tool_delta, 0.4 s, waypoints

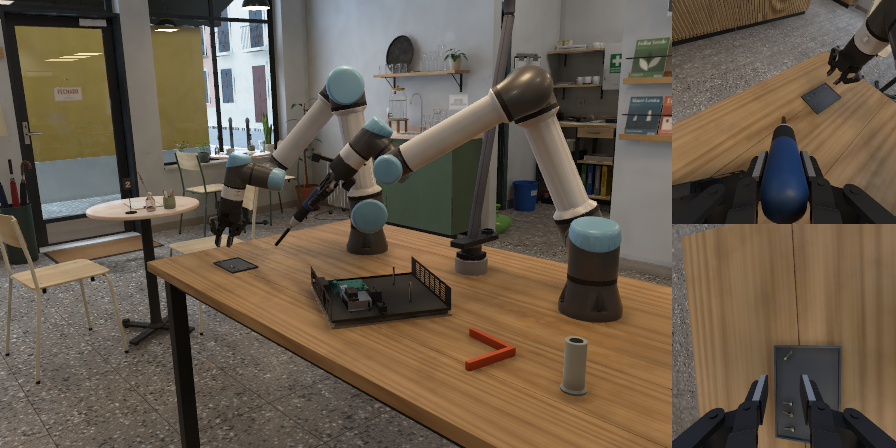R -394 481 1915, -25 97 2, 80 20 56, 33. L -70 309 1693, -68 72 12, 3 -14 99, 32. Camera 567, -1 22 97, 100 3 0

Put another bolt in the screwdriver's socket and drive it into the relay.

R519491521514507560483 L500500499500500500468
